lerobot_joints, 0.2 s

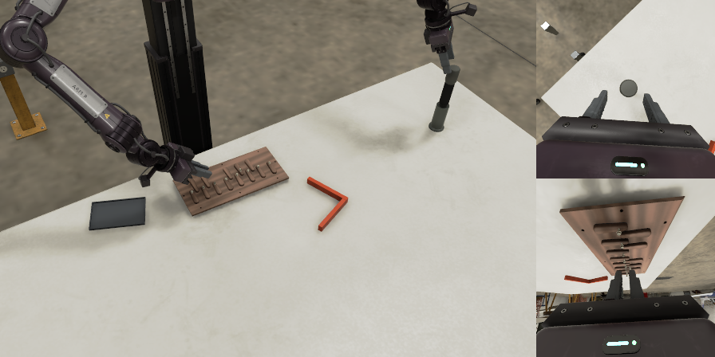R joints 54 52 -108 86 -16 22 32, 394 -132 83, 3 73 -69, -100 4 0, 12. L joints 90 80 -115 78 -47 -11 129, 495 612 241, 32 27 -91, 65 -76 0, 64. Torso joints 886. Base. Camera 1350 -487 1148, -59 34 -74, 50 86 0
{"right_j1.pos": 53.7, "right_j2.pos": 52.1, "right_j3.pos": -108.0, "right_j4.pos": 85.8, "right_j5.pos": -16.1, "right_j6.pos": 21.8, "right_j7.pos": 32.4, "right_grip.pos": 11, "left_j1.pos": 89.9, "left_j2.pos": 79.7, "left_j3.pos": -114.7, "left_j4.pos": 78.3, "left_j5.pos": -46.7, "left_j6.pos": -11.3, "left_j7.pos": 128.9, "left_grip.pos": 58, "t1.pos": 886.0, "forward.pos": 0.0, "left.pos": 0.0, "turn_left.pos": 0.0}

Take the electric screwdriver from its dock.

{"right_j1.pos": 53.7, "right_j2.pos": 52.0, "right_j3.pos": -108.0, "right_j4.pos": 85.7, "right_j5.pos": -16.2, "right_j6.pos": 21.8, "right_j7.pos": 32.4, "right_grip.pos": 11, "left_j1.pos": 87.9, "left_j2.pos": 77.6, "left_j3.pos": -115.0, "left_j4.pos": 75.5, "left_j5.pos": -44.2, "left_j6.pos": -10.0, "left_j7.pos": 129.8, "left_grip.pos": 58, "t1.pos": 886.0, "forward.pos": 0.0, "left.pos": 0.1, "turn_left.pos": 0.0}
